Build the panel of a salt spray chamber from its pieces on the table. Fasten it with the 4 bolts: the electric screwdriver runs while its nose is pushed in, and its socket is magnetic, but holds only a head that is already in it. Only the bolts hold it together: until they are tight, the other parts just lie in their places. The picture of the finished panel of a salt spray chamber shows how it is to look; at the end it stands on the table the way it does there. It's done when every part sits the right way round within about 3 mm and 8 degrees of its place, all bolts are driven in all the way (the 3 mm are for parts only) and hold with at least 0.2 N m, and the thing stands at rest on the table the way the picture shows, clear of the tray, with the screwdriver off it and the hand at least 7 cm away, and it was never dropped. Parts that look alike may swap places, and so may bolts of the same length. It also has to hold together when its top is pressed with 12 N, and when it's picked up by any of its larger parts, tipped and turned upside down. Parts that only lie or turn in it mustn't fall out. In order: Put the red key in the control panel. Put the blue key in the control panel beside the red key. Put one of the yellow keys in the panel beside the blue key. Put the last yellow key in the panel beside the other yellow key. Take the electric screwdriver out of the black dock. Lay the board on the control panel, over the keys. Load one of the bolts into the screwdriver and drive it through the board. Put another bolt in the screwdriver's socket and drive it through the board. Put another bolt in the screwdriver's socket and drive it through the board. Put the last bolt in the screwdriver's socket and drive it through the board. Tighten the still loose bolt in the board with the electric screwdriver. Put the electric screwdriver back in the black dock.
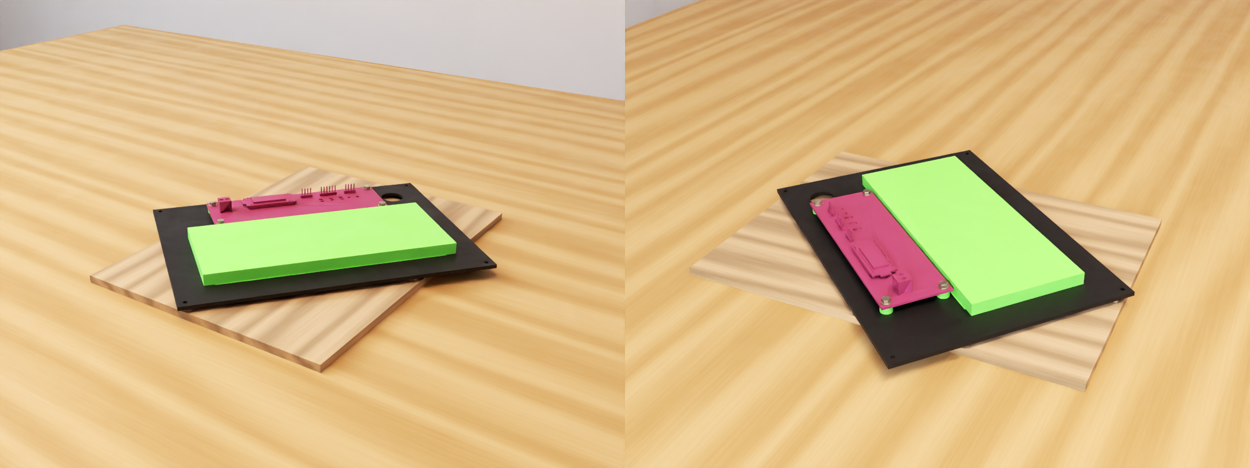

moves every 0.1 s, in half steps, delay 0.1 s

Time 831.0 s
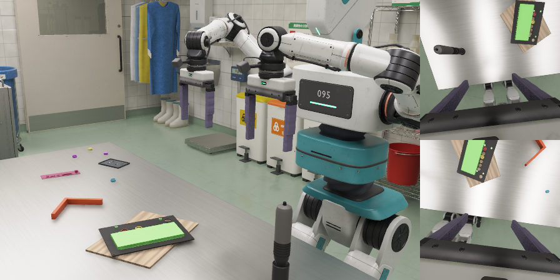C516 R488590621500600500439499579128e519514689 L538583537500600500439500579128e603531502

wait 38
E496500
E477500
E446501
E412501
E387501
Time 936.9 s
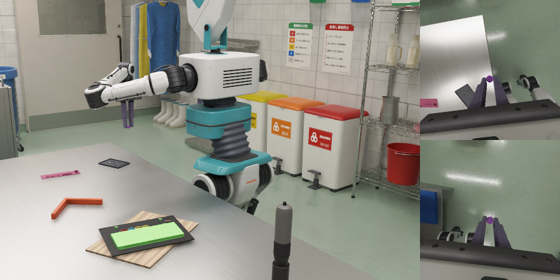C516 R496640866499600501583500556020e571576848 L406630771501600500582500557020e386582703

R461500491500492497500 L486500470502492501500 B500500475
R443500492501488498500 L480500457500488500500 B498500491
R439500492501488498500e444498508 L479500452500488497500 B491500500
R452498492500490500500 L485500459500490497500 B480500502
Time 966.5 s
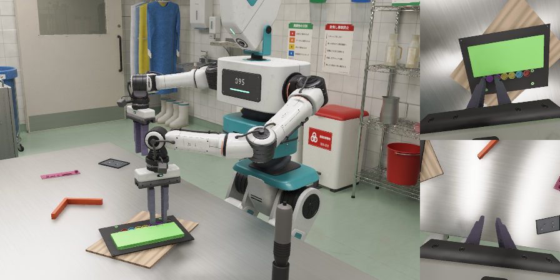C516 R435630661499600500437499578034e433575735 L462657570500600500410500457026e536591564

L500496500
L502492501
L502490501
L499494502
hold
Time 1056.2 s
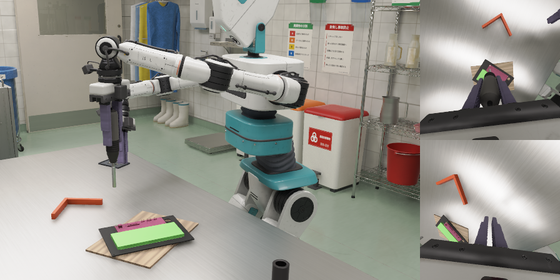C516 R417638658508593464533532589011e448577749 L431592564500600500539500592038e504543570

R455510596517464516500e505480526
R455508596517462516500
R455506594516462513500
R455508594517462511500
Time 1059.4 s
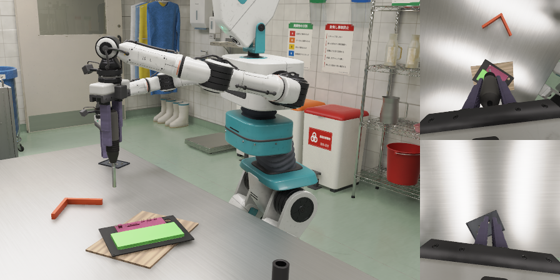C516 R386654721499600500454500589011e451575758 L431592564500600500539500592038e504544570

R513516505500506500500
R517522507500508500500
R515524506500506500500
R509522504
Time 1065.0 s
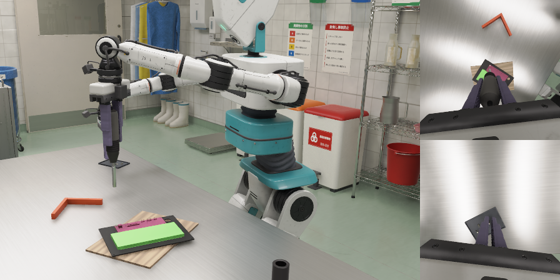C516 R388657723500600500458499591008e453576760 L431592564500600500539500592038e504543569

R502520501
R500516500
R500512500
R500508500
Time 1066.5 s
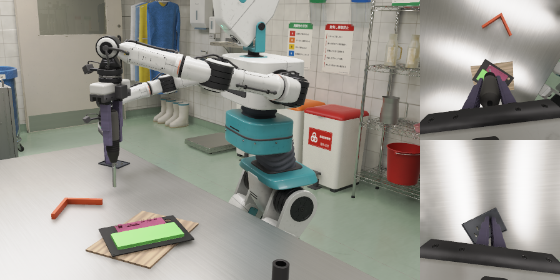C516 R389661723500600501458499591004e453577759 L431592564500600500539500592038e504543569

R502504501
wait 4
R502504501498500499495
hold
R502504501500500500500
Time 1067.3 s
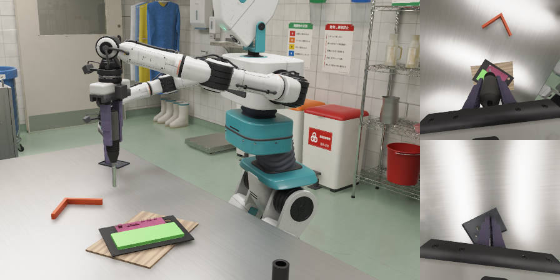C516 R388661724500600500458500591003e453577759 L431592564500600500539500592038e504543569

hold
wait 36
R502502501
R502498501
R502490501
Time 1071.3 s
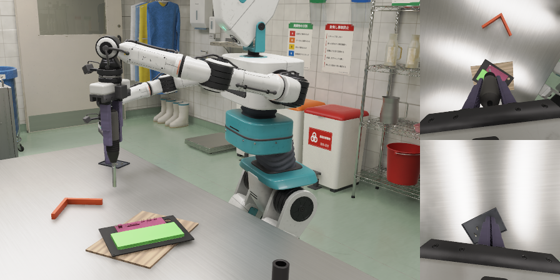C516 R389661723500600500457500591002e453577759 L431592564500600500539500592038e504543569

R503476499498502499500
R505454493494510498500
R508434481486518497500
R518432456478530491500
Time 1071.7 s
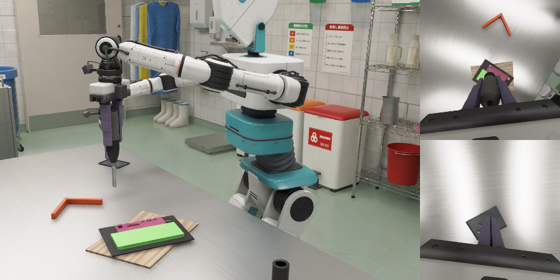C516 R390652721500600495464505593002e454574762 L431592564500600500539500592038e504543569

R533446429469542485500e505486515
R541470411466546482500
R545488404467546480500
R549496401467546476500
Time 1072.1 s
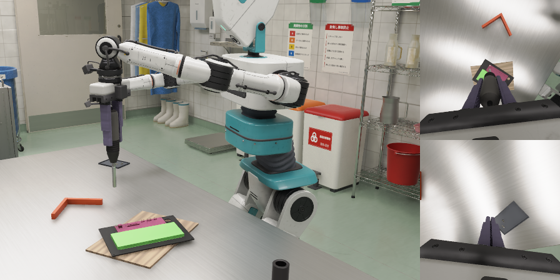C516 R398644703507595471499529596002e455574765 L431592564500600500539500592038e504543569

R548494403468544472500
R548494403469542470500
R549494401470540468500e506518502
R551492402469538464500
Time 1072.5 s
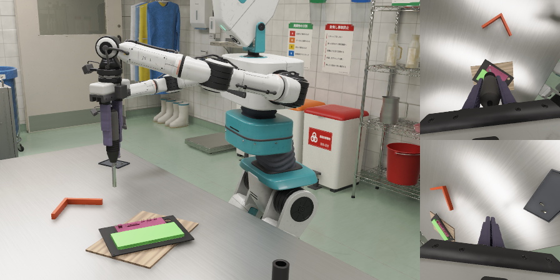C516 R409643681514583446538546581002e457579766 L431592564500600500539500592038e504543569

R549490401470538462500
R548494403471536460500 L503496510500498500500
R545494406472532458500 L504496523500492500500
R544494408473530455500 L508494544500484500500
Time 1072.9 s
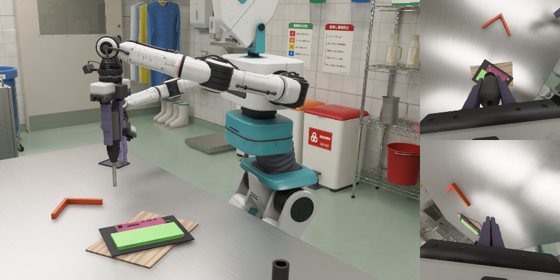C516 R420641660519564426571543556002e458586764 L431592566500600500536500593038e504543569

R544494408473528455500e502538475 L513492564500478500500
R547494407476524453500 L517490580502474501500
R547492407476522452500 L517490591503470499500
R542494407475520451500 L517490597501466498500e493492512
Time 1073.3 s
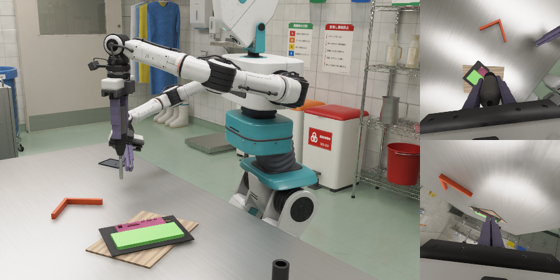C516 R430639638523541412592521534002e459596757 L434590583500600500517500599038e505544567

R537498409476516452500 L517488602501466498500
R529502419483510467500 L517490602502466501500
R522506429493504486500 L517500597502468501500e487494523
R516508450498502495500 L514524572501470498500
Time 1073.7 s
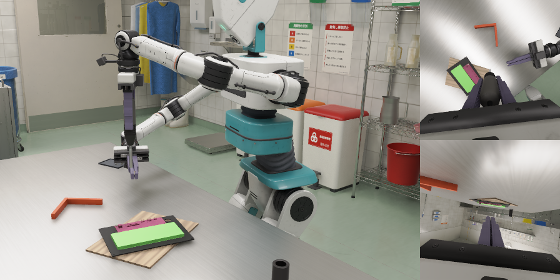C516 R437640620524523406597500525002e461606744 L438590605500600500491500600038e503542572

R508506469 L508546544501474498500
R503504486 L502546520502482501500
L502530505502488501500
L503512499
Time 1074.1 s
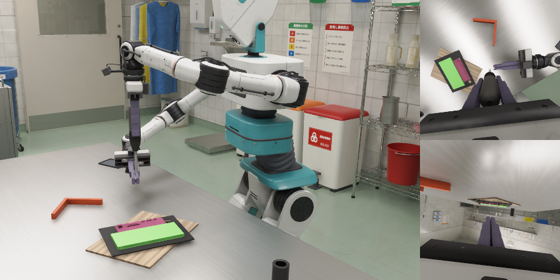C516 R438641616524522405597499524002e461607741 L439599611500600500476500597038e502546572

L500502500500498500500
hold
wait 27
L499498502
L498498506
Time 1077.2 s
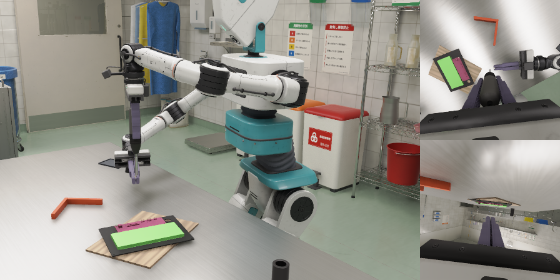C516 R438641616524522405597499524002e461607741 L439599611500600500476500597038e501547572

L495498511
L495498513
L493500517
L494502519
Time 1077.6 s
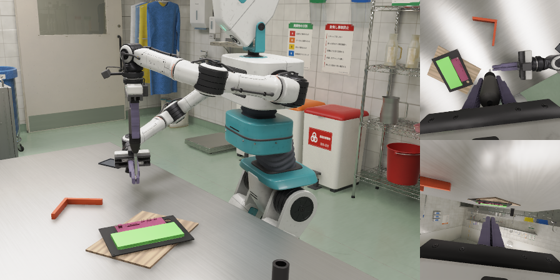C516 R438641616524522405597499524002e461607741 L438600613500600500476500597038e500547574

L496504516
L499506508
R501498498 L500506504
L499504502
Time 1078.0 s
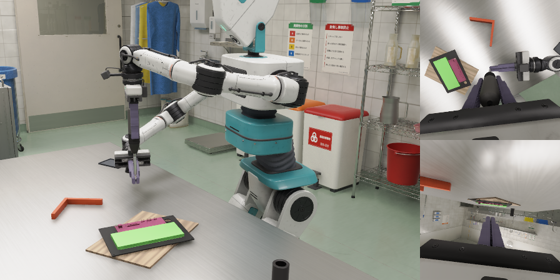C516 R438641616524522405597499524002e460607741 L437601616500600500476500597038e499548575

L500500500
hold
hold
hold
hold
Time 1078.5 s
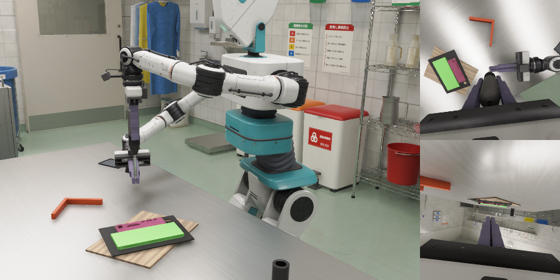C516 R438640616524522405597499524002e460607741 L437602616500600500476500597038e499548575

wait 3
L501496498
hold
L501496498
hold
L502496501
hold
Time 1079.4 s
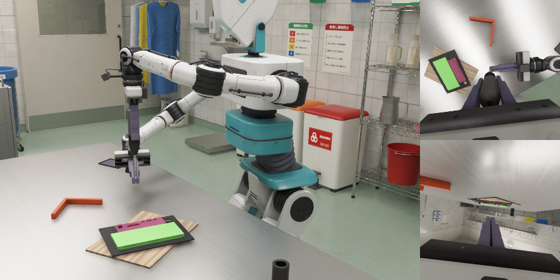C516 R438640616524522405597499524002e460607741 L437602616500600500476500597038e499548575

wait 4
L500498500
L500500500500502500500
L500500500500528500500e502496501
L500498500500562500500
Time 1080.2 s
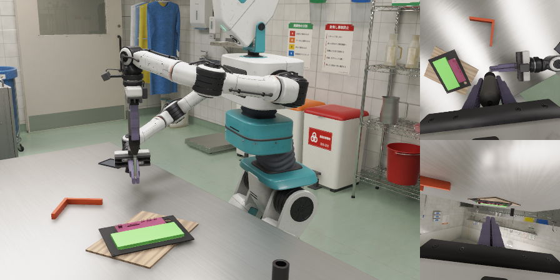C516 R438641616524522406597499524002e460607741 L437602616500600501479500598038e499548575

L498498499500574500500
L500498500499568502500
L502498501499516502500
L502498501500450500500e503492499
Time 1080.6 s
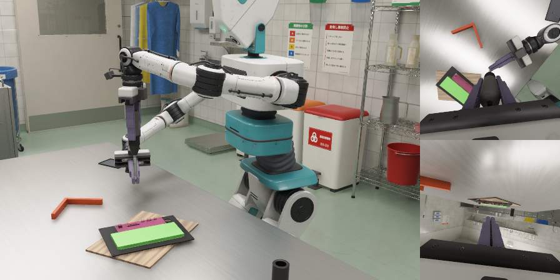C516 R438641616524522405597499524002e460608742 L437602616500600500526500596038e499549575

L500498500500410500500
L500498500500396500500
L500498500500392500500e500494500
L500498500500398500500
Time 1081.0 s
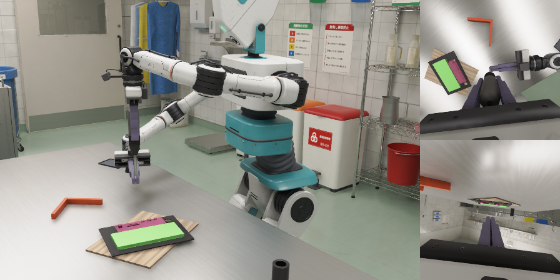C516 R438641616524522405597499524002e460607741 L437602616500600501459499591038e499547575

L500498500500460500500
L500498500500540500500
L500498500500588500500e500500500
L500496500499604502500
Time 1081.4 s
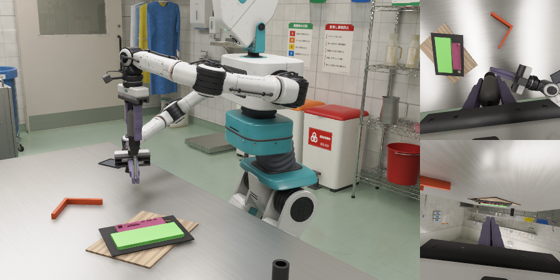C516 R438640616524522405597499524001e460607741 L437603616500600501453499588038e499548575

L500496500499608502500
L501498498498606499500e499502502
L500498500500570500500
L502498501499526502500
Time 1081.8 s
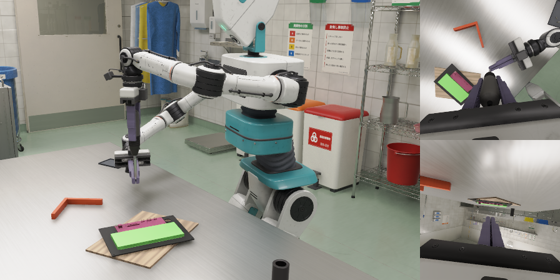C516 R438641616524522405597499524001e461607741 L437603616501600500528499596038e499548575

L502498501499506502500
hold
L500498500
hold
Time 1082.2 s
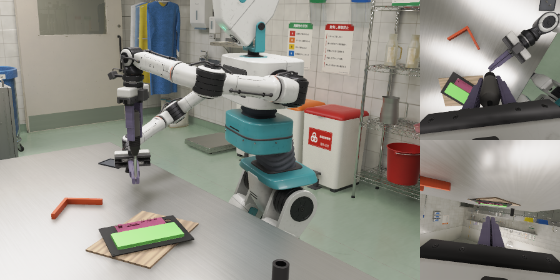C516 R438641616524522406597499524002e460607741 L438603616500600500534500594038e499549575

hold
R500500500500500500514
R500500500500500500505
L500494500
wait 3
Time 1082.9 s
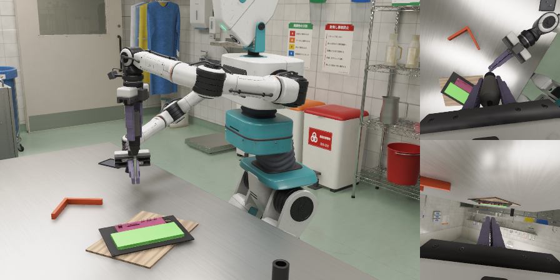C516 R438641616524522406597499524004e460607741 L437603616500600500534500594038e499548575

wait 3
L500492500
L500484500
L500476500
L502474501
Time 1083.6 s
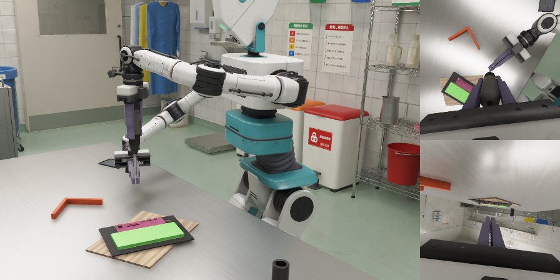C516 R438641616524522406597499524004e460607741 L437600616500600500534500594038e499547575

L502480501
hold
hold
hold
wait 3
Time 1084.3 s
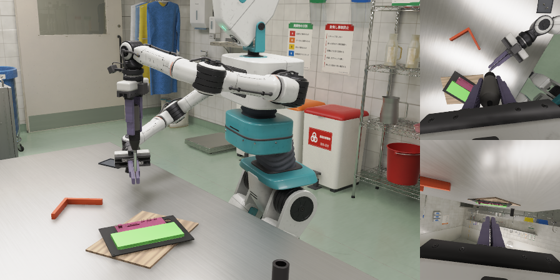C516 R438641616524522406597499524004e460607741 L438598616500600500534500594038e499546575

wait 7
R500498504500500500510 L500492500
R498496514 L500482500
R495492522504500502500 L505476493
R495486528510500502500 L518476477
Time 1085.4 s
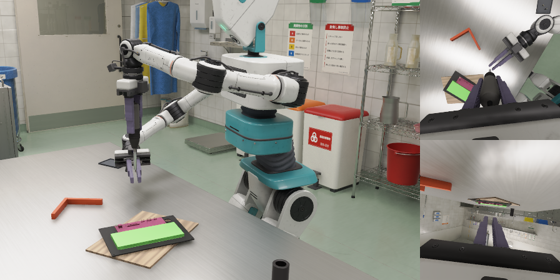C516 R437640619524524406597499524014e460606744 L438595615500600500534500594038e499545575

R504484506516500504500 L528486457500494500500
R521488459521502506500e460450482 L538504438501484498500e540502445
R532492422524502505500 L545518427501476498500
R534496412524502505500 L548522424500472500500
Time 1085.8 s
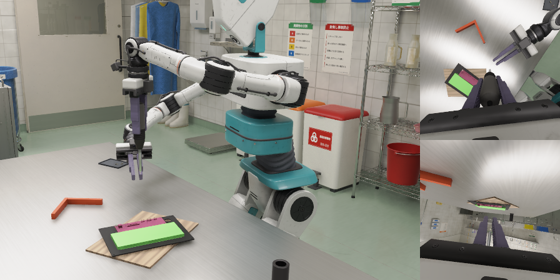C516 R441637611522538410597499523014e453596741 L446596603500600500523500597038e508546563

R533502414526502506500 L550522425500470500500
R531510418526502506500e463422399 L547522426501470498500
R526528424526502506500 L545522426501470498500e559512451
R519554438526502506500 L546524424501470498500
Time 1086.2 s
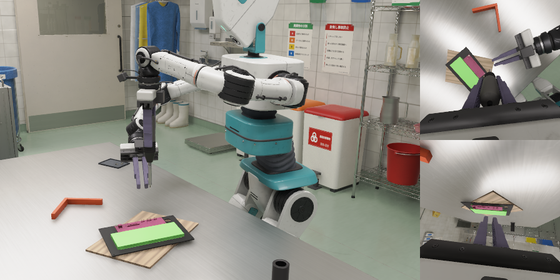C516 R448640593519555419597499522014e446581719 L456602586500600501500499600038e521550550

R513564451520502504500 L547526426500472500500
R508566464512502503500 L545532432498472499500
R503556476506502502500 L534540447499474497500
R503538486 L520550472501484498500
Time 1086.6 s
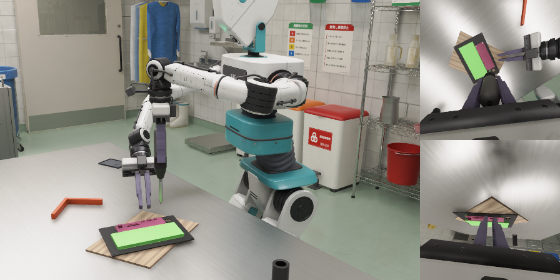C516 R450654584517564425598499521014e449584704 L465610571500600500479500598038e534555542

R502524494 L508550490500492500500e514516493
R501516498 L503534499
R500510500 L499516502
R500506500 L499506502
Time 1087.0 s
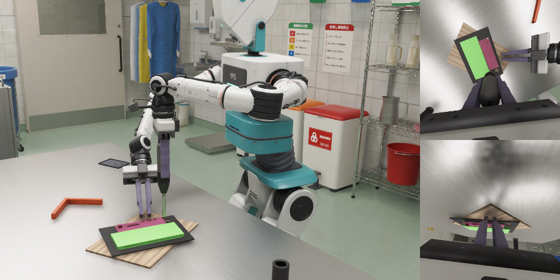C516 R450658583517564425598499521014e451587702 L466618570500600500475500597038e536558541

R502504501
R502504501
hold
hold
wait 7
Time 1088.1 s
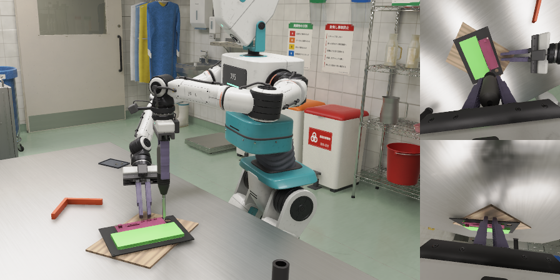C516 R450658583516564425598500521014e451587702 L466618570500600500476500597038e536558542

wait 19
L502502501
L501506503
L501508503
L499508502
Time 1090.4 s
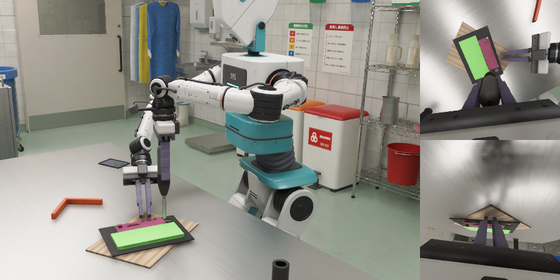C516 R450658583516564425598500521014e451587702 L466620570500600501476499597038e536558541

L500506500
L500504500
L498504499
L498504499
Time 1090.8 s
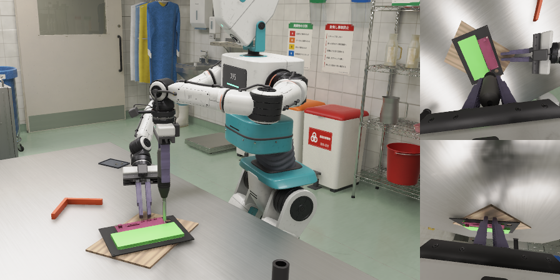C516 R450658583516564425598500521014e451587702 L466622570500600500476500597038e536559541

hold
hold
hold
hold
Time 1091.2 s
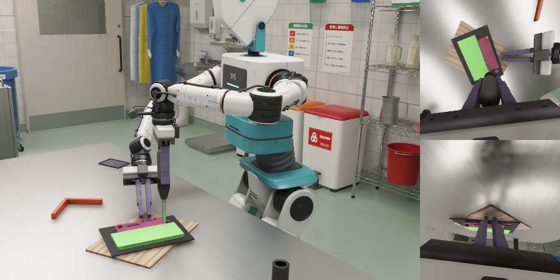C516 R450658583516564425598500521014e451587702 L466622570500600500476500597038e536559541

hold
hold
hold
hold
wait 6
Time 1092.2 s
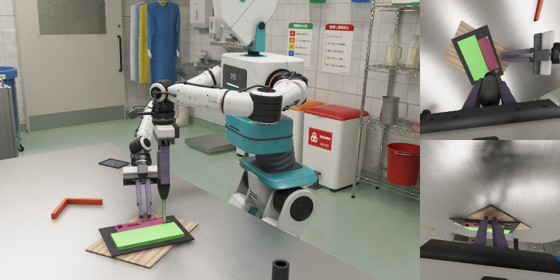C516 R450658583516564425598500521014e451587702 L466622570500600501476500597038e536559541

hold
hold
hold
hold
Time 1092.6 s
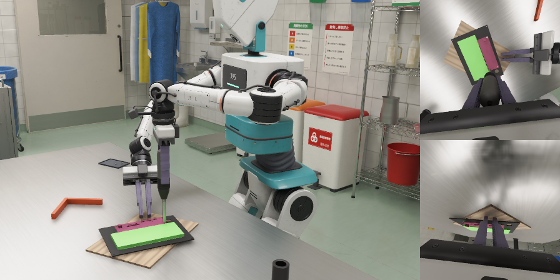C516 R450658583516564425598500521014e451587702 L466622570500600500476500597038e536559541

hold
hold
hold
hold
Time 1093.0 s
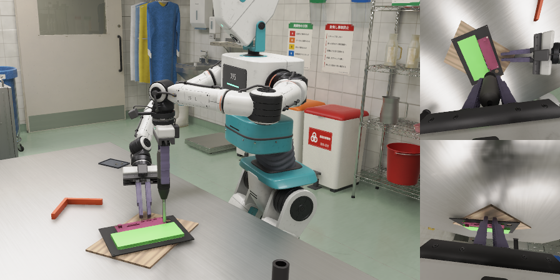C516 R450658583516564425598500521014e451587702 L466622570500600500476500597038e536559541

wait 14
L501496498
hold
L501496498
hold
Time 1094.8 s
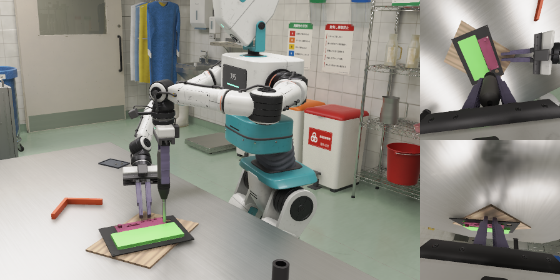C516 R450658583516564425598500521014e451587702 L466622570500600500476499597038e536559541

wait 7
L501498498
L501500498
L500502500
L500502500
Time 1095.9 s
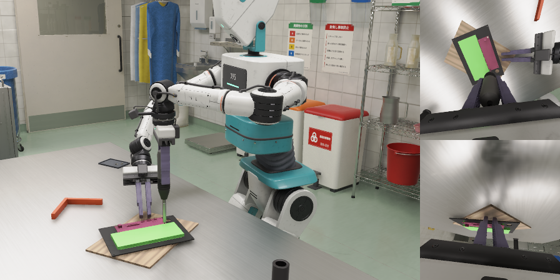C516 R450658583516564425598500521014e451587702 L467623570500600501476499597038e536560541

L500500500
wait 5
L500496500
L500494500
hold
hold
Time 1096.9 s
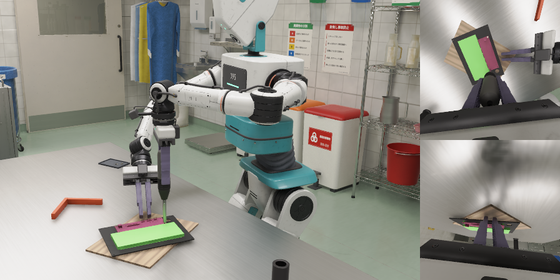C516 R450658583516564425598500521014e451587702 L467622570500600500476500597038e536559541

L498498499
L498500499
hold
L500502500
